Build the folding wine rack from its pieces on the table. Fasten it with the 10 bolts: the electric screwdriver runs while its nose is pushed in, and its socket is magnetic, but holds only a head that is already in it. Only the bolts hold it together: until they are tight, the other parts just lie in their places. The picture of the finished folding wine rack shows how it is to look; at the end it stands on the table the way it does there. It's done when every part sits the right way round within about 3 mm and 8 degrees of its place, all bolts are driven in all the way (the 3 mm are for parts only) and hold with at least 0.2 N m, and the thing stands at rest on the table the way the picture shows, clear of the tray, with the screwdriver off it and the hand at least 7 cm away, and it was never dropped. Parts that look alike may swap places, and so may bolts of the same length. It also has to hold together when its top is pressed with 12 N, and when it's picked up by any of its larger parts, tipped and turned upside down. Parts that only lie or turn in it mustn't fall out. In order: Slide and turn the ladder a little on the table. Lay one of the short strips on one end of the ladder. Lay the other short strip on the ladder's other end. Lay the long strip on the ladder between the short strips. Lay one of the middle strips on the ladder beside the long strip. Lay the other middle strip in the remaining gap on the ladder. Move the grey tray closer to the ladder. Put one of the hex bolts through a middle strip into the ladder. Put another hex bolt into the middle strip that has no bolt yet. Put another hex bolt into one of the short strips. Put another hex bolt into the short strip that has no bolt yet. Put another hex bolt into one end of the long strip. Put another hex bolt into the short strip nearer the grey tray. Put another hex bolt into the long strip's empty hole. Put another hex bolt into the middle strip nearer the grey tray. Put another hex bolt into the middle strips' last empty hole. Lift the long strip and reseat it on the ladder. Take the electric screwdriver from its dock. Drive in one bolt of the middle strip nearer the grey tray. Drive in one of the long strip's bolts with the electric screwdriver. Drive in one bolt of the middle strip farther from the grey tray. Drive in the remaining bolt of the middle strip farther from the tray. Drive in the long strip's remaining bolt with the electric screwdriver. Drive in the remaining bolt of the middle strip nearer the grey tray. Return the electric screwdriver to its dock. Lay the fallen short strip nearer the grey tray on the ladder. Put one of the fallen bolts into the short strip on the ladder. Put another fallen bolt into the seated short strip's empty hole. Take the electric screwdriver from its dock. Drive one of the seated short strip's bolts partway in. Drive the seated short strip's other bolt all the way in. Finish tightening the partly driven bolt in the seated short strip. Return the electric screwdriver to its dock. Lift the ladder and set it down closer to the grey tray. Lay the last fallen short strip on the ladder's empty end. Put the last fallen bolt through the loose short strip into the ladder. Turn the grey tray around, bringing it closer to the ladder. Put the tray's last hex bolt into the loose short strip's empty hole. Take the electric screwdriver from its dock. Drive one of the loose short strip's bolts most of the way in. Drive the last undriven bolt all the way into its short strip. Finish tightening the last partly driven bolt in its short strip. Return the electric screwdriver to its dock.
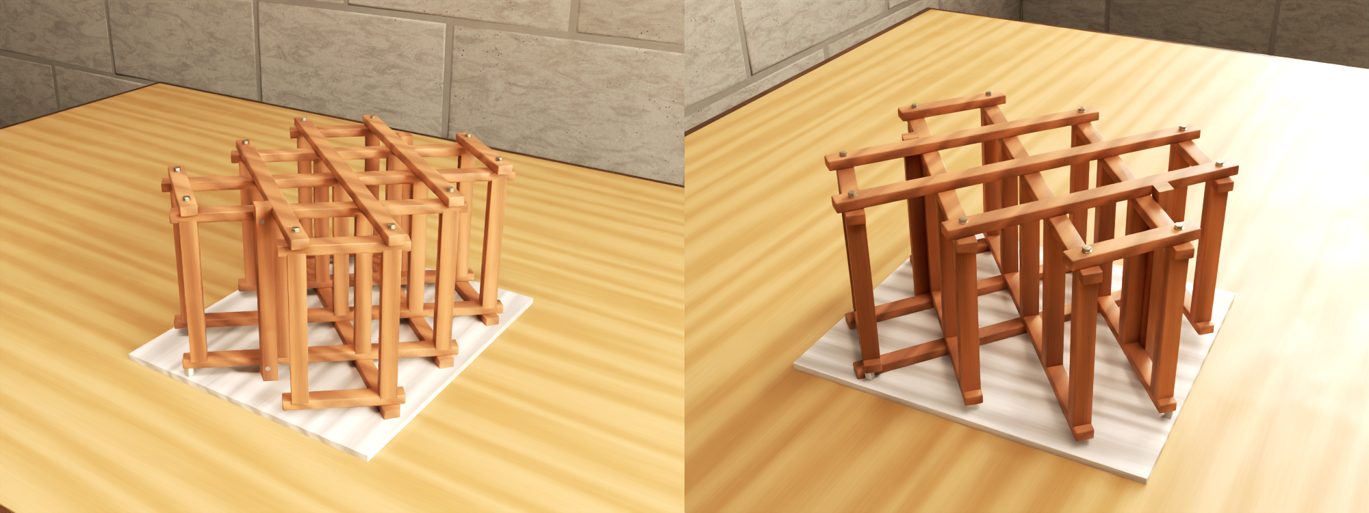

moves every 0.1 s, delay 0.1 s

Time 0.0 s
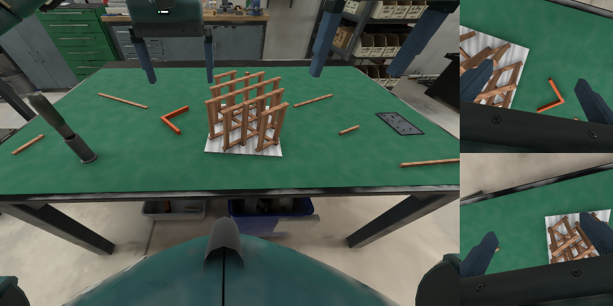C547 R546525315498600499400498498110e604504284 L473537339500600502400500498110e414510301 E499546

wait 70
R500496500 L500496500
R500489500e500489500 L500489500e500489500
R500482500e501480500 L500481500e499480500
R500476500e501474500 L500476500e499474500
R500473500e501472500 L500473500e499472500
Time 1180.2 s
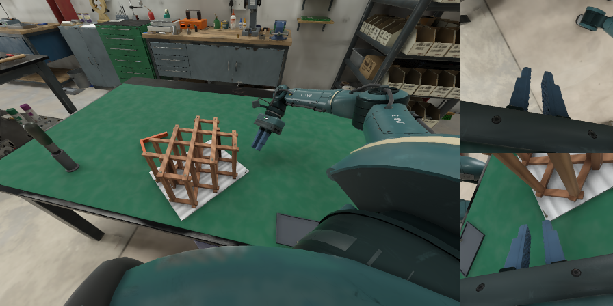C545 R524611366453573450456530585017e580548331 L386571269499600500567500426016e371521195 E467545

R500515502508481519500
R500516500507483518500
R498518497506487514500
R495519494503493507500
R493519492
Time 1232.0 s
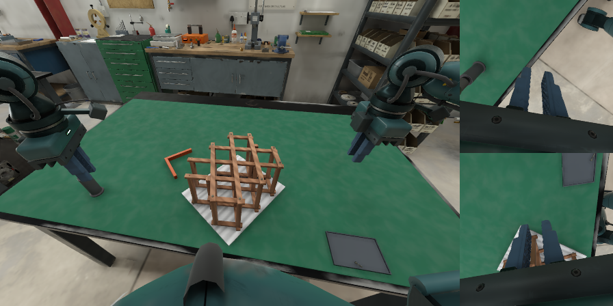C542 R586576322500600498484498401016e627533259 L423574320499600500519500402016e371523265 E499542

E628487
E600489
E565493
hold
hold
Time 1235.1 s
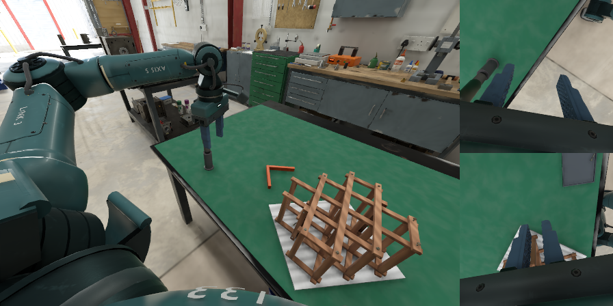C538 R624577254499600498431498428016e622534179 L486569357499600501451500413062e415523330 E534538

L486497551500511501500
L487500551501511501500
L487502550501510500500e517497508
L486505549501510500500
L487514547501511500500
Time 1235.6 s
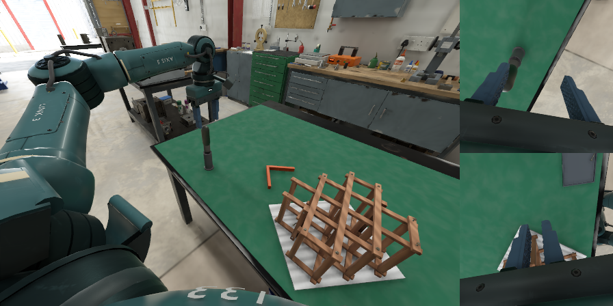C538 R624577254499600498431498428016e622534179 L480568381499600500437500423070e422523333 E534538

L488523542501511500500
L491527533501509501500
L493525524501506501500
L497518514
L499510506
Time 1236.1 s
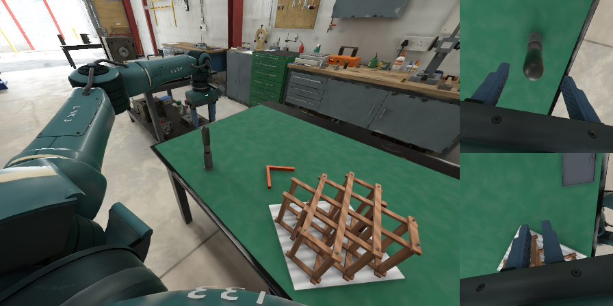C538 R624578254499600498431498428016e622534179 L474580401498600501424499435070e433527338 E534538

L500504502
hold
hold
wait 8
L500501500500500500486
L500504500
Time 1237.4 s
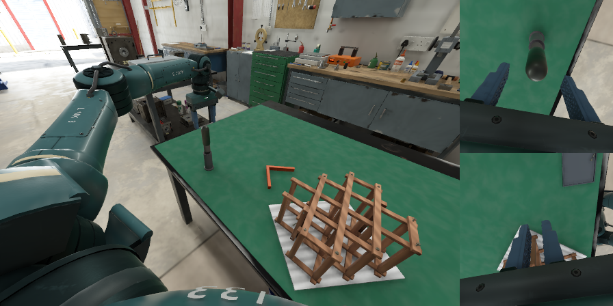C538 R624578254499600498431498428016e622534179 L474581402498600501424500435070e434528338 E534538

L499510500
L499518500
L499524500
L499528500
L499528500500500499500
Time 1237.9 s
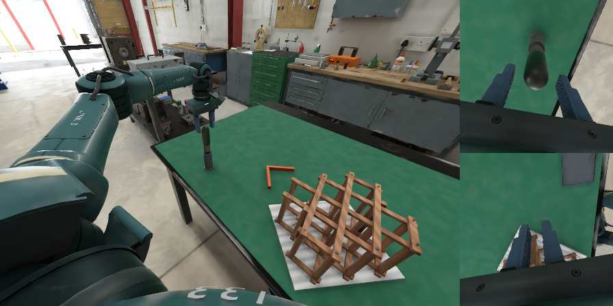C538 R624578254499600498431498428016e622534179 L474588402498600501424499435056e433531338 E534538

L499526500
L500521500
L501514500
L501507500
L500503500
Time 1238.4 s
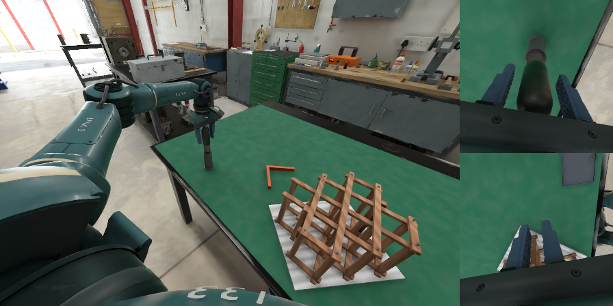C538 R624578254499600498431498428016e622534179 L473600402499600501424500435056e433536339 E534538

hold
hold
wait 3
L500500500500500500460
L500500500500500500460
L500500500500500500460
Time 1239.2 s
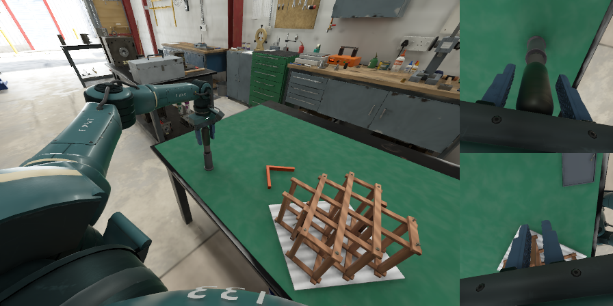C538 R624578254499600498431498428016e622534179 L473601402499600501424500435051e433537339 E534538

L500500500500500500460
L500500500500500500463
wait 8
L500499500
L500497500
L500493500
L500485499
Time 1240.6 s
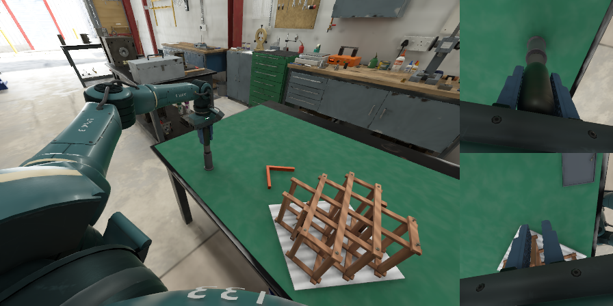C538 R624578254499600498431498428016e622534179 L473601402499600501424500435034e433537339 E534538

L501477500
L501471500
L500470500
L500470500e502485499
L500470500
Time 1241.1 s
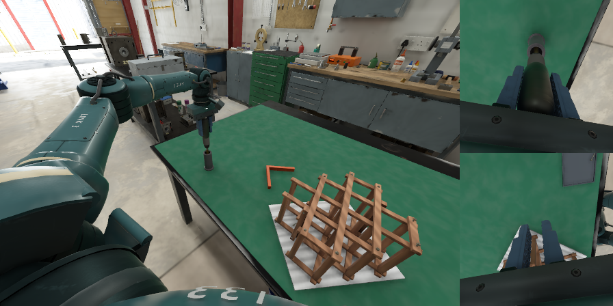C538 R624578254499600498431498428016e622534179 L473591402499600501424500435034e433532338 E534538

L501469500
L502470498
L507472495
L512475491
L516479488
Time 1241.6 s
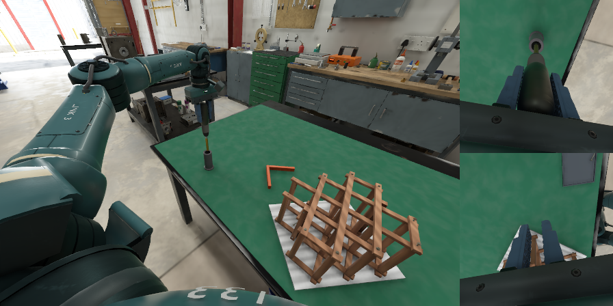C538 R624577254499600498431498428016e622534179 L475574401499600501424500435034e434525337 E534538

L517484487
L513490490
L507494493
L503497497
hold
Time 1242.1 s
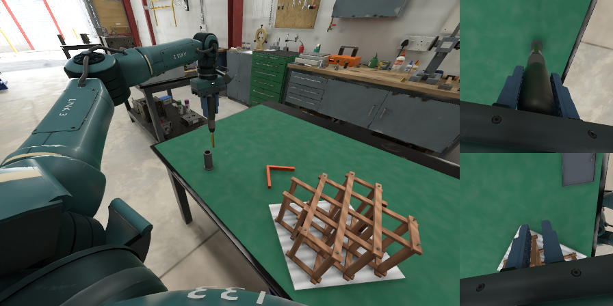C538 R624577254499600498431498428016e622534179 L481567396499600501424500435034e435522337 E534538

hold
hold
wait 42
L502498498
L505496496
L513492491500501500500
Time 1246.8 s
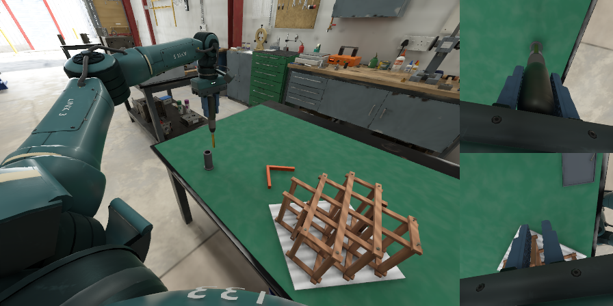C538 R624577254499600498431498428016e622534179 L482567396499600501424500435034e435522337 E534538

L523487485500503500500
L532482479500504500500
L538479474500504501500
L540478472500503500500e518485499
L540478472500503500500
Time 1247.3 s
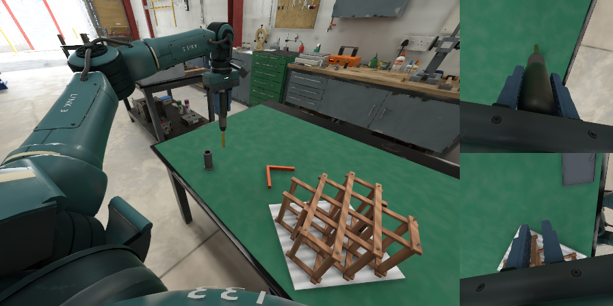C538 R624577254499600498431498428016e622534179 L495560387499600501421500438034e439519337 E534538

L539480472500504500500
L541482472500504500500
L542487472500504500500
L542492473500504500500
L543496472500504500500
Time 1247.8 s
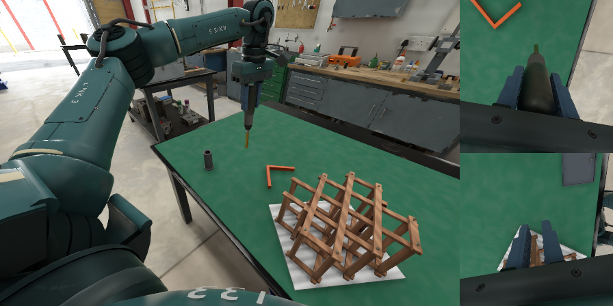C538 R624577254499600498431498428016e622534179 L516551372499600502417500444034e452512336 E534538

L544498472500504500500e532493495
L544499472500504500500
L544499471500504500500
L543499471500504499500
L543499471500504499500
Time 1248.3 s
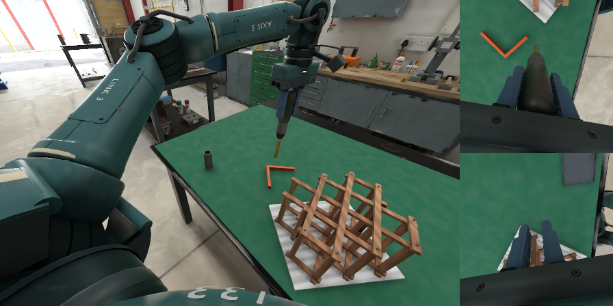C538 R624578254499600498431498428016e622534179 L540550357498600502413499450034e469510333 E534538

L541499472500503500500
L539500473500503500500
L532500478500503500500
L520499486
L510499493
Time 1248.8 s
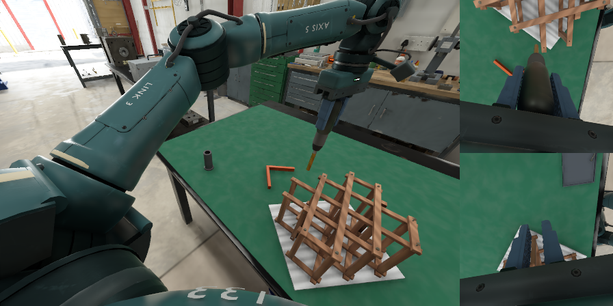C538 R624578254499600498431498428016e622534179 L560551342498600501410499455034e488510326 E534538

hold
hold
hold
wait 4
B500498498
B502493489
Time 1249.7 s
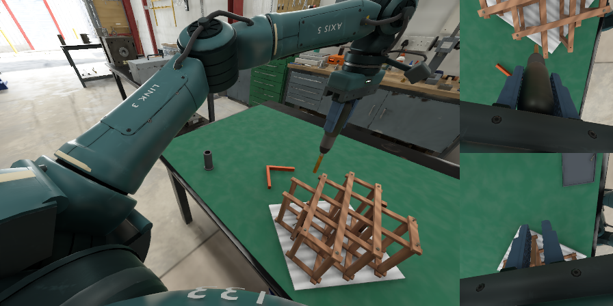C538 R624578254499600498431498428016e622534179 L563551340499600501410499456034e491511324 E534538

B504485476
B506478464
B507472456
B507468451
B507467449
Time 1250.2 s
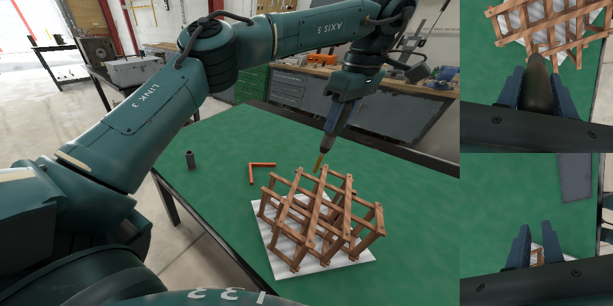C538 R624578254499600498431498428016e622534179 L563551340499600501410499456034e491511324 E534538

B507470452
B506475460
B504482471
B502489483
hold
